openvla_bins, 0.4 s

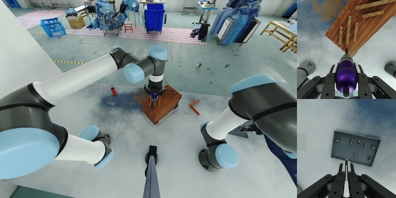R 754 248 780, -12 52 84, 99 12 7, 2. L 37 -22 634, -1 61 79, 99 12 -8, 36. Camera 856, 0 -60 -80

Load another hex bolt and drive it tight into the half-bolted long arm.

78 102 122 151 86 111 4 128 129 129 128 128 128 77
